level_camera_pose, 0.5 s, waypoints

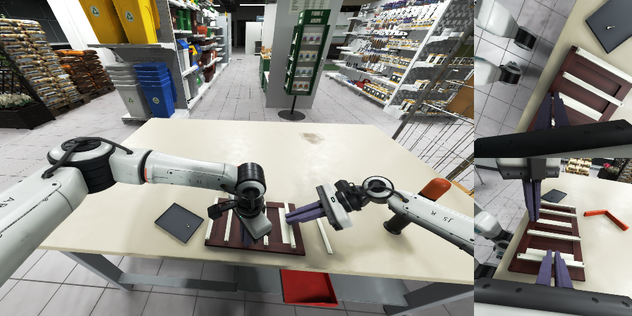R 180 495 299, -75 66 8, 9 -1 100, 7. L 29 501 232, 0 100 -1, -51 1 86, 6. Base. Head 4 38. Camera 533, 0 61 79, 100 0 0
R545624325425566508509499600007 L507625308500600499449501586006 B500500500 E500500

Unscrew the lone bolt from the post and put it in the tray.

R545625324426567507509500600009 L507625308500600499449501586000 E499500
